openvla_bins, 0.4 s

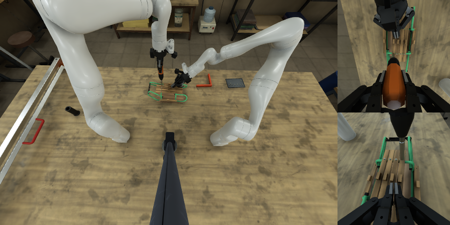R 42 -210 861, -70 42 57, -9 -86 51, 2. L -52 -287 717, -4 40 92, -3 92 -40, 33. Camera 803, 0 -41 -91

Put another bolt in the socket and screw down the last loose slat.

128 128 128 128 128 128 20 128 130 130 128 128 128 69
